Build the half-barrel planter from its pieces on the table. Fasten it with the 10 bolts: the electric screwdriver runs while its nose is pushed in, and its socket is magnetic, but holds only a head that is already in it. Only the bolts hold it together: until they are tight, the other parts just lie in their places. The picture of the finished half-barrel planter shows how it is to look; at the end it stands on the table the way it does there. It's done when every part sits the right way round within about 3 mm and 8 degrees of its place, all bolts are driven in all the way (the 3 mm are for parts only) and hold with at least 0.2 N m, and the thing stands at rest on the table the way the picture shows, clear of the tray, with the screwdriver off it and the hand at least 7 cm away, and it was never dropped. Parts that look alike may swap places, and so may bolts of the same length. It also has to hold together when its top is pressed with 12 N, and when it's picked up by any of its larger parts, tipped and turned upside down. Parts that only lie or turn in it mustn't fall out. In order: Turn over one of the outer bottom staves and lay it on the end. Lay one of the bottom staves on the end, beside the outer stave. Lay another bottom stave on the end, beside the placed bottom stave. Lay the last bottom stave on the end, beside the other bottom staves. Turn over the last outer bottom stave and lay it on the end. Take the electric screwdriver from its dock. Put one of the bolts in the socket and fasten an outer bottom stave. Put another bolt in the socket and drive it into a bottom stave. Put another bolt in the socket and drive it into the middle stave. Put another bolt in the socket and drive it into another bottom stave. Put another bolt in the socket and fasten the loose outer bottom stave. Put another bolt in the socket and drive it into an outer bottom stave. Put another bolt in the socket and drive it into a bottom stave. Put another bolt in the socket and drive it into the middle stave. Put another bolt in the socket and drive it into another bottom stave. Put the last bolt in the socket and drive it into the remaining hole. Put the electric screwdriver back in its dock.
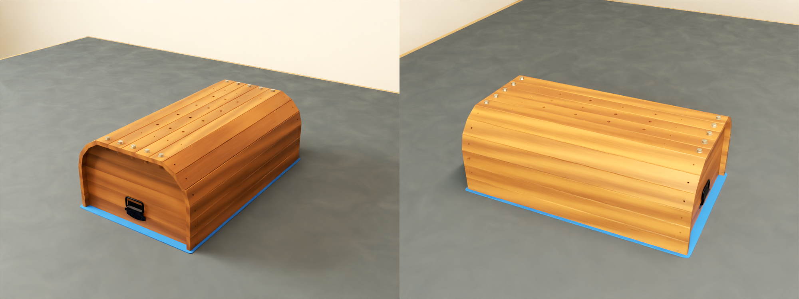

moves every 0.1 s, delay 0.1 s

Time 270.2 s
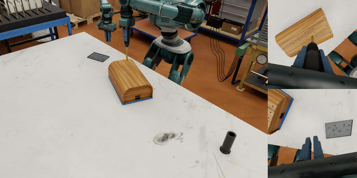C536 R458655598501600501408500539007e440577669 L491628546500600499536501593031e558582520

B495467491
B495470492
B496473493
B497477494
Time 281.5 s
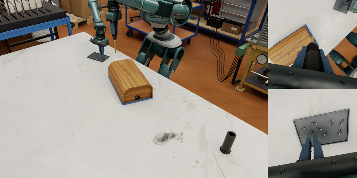C536 R441696625501600501410500543007e422603687 L472628571500600499540501592031e539583540

R500505500
R500502500
hold
hold
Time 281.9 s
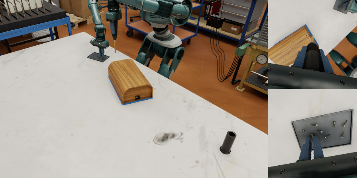C536 R441699625501600500410501544007e422604687 L472628571500600499540501592031e539582540

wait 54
R499501500500501500500
R499502500500503500500
R499504500
R499504500
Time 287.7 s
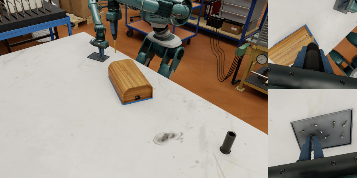C536 R441699625501600500411501546007e422604687 L472628571500600499540501592031e539582540

R500502500500501500500
hold
R500500500
hold
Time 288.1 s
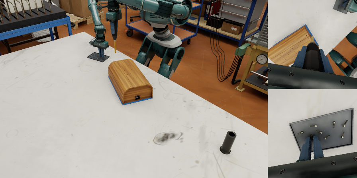C536 R440700625501600500412501547007e422605686 L472628571500600499540501592031e539582540

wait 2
R501501500
R501502500
R500502500
R500502500
R500502500
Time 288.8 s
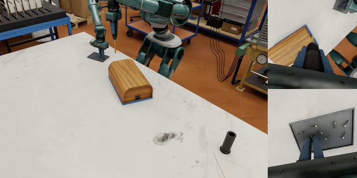C536 R440701625501600500412501547007e422606686 L472628571500600499540501592031e539582540

R500503500
hold
R500500500
hold
